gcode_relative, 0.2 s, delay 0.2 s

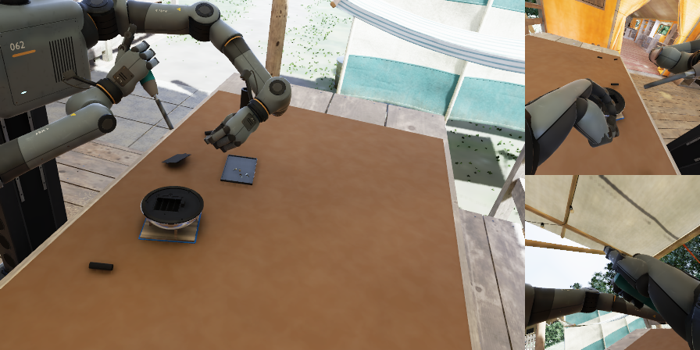R 321 149 1114, -24 97 0, 63 15 76, 0, tips 72 93 78, 24 42 88, 6 35 80, -12 31 75. L 520 146 933, -72 -28 -63, -39 92 4, 0, tips 17 -38 108, 24 -53 109, 6 -45 65, -13 -42 58. Base. Camera 1068 -659 1478, -36 76 -55, 87 49 10

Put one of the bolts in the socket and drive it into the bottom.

T2 G91 G1 X-0.4 Y-21.2 Z12.9 A-0.1 B4.5 C4.3 S0.0
T2 M100 (thumb) 0.3 -0.5 -0.9
